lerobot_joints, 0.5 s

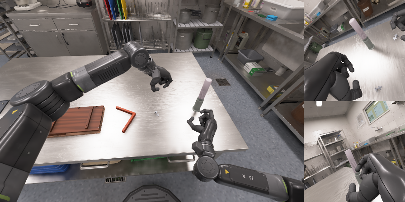R joints 18 52 -67 130 -61 -89 155, 416 -223 151, 93 26 -25, 34 -84 42, 19, tips 17 24 106, 17 71 107, 6 43 74, -10 40 66, -21 39 59. L joints 84 13 -74 79 78 -64 0, 532 -78 200, 0 0 -100, -46 89 1, 11, tips 17 -28 106, 18 -66 108, 6 -44 74, -10 -40 66, -21 -39 59. Torso joints 274. Base. Camera 100 -7 602, 67 -4 -74, -6 -100 0
{"right_j1.pos": 17.6, "right_j2.pos": 52.2, "right_j3.pos": -67.0, "right_j4.pos": 130.3, "right_j5.pos": -61.0, "right_j6.pos": -88.7, "right_j7.pos": 155.1, "right_grip.pos": 19, "right_thumb_x.pos": 16.6, "right_thumb_y.pos": 23.5, "right_thumb_z.pos": 106.2, "right_index_x.pos": 16.8, "right_index_y.pos": 70.6, "right_index_z.pos": 107.5, "right_middle_x.pos": 6.3, "right_middle_y.pos": 43.5, "right_middle_z.pos": 74.3, "right_ring_x.pos": -10.1, "right_ring_y.pos": 40.0, "right_ring_z.pos": 65.7, "right_little_x.pos": -21.4, "right_little_y.pos": 38.9, "right_little_z.pos": 59.1, "left_j1.pos": 83.5, "left_j2.pos": 13.3, "left_j3.pos": -74.4, "left_j4.pos": 78.8, "left_j5.pos": 78.0, "left_j6.pos": -64.1, "left_j7.pos": 0.1, "left_grip.pos": 12, "left_thumb_x.pos": 17.5, "left_thumb_y.pos": -28.5, "left_thumb_z.pos": 106.3, "left_index_x.pos": 17.8, "left_index_y.pos": -65.5, "left_index_z.pos": 107.7, "left_middle_x.pos": 6.5, "left_middle_y.pos": -43.7, "left_middle_z.pos": 74.0, "left_ring_x.pos": -9.6, "left_ring_y.pos": -40.3, "left_ring_z.pos": 65.6, "left_little_x.pos": -21.0, "left_little_y.pos": -39.1, "left_little_z.pos": 59.3, "t1.pos": 273.7, "forward.pos": 0.0, "left.pos": 0.0, "turn_left.pos": 0.0}

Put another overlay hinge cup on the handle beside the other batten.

{"right_j1.pos": 17.6, "right_j2.pos": 52.1, "right_j3.pos": -67.0, "right_j4.pos": 130.3, "right_j5.pos": -61.1, "right_j6.pos": -88.8, "right_j7.pos": 155.1, "right_grip.pos": 19, "right_thumb_x.pos": 16.6, "right_thumb_y.pos": 23.4, "right_thumb_z.pos": 106.2, "right_index_x.pos": 16.5, "right_index_y.pos": 70.5, "right_index_z.pos": 107.3, "right_middle_x.pos": 6.3, "right_middle_y.pos": 43.5, "right_middle_z.pos": 73.8, "right_ring_x.pos": -9.6, "right_ring_y.pos": 40.0, "right_ring_z.pos": 65.1, "right_little_x.pos": -21.3, "right_little_y.pos": 38.8, "right_little_z.pos": 59.1, "left_j1.pos": 75.5, "left_j2.pos": 14.4, "left_j3.pos": -76.2, "left_j4.pos": 77.8, "left_j5.pos": 73.5, "left_j6.pos": -56.1, "left_j7.pos": -4.8, "left_grip.pos": 18, "left_thumb_x.pos": 16.9, "left_thumb_y.pos": -24.4, "left_thumb_z.pos": 106.8, "left_index_x.pos": 17.2, "left_index_y.pos": -68.9, "left_index_z.pos": 107.7, "left_middle_x.pos": 6.5, "left_middle_y.pos": -43.8, "left_middle_z.pos": 74.2, "left_ring_x.pos": -9.6, "left_ring_y.pos": -40.3, "left_ring_z.pos": 65.7, "left_little_x.pos": -20.9, "left_little_y.pos": -39.5, "left_little_z.pos": 58.9, "t1.pos": 273.6, "forward.pos": 0.0, "left.pos": 0.1, "turn_left.pos": 0.0}
